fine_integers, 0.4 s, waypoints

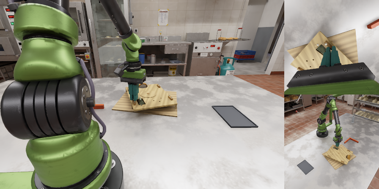R 345 -101 59, -1 0 -100, 36 93 0, 6. Camera -174 -122 314, 90 -2 -43, -3 -100 -1
34484,-10056,5906,-5728,-30834,-10,616

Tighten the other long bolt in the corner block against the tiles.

34274,-10286,5804,-15069,-27544,61,605
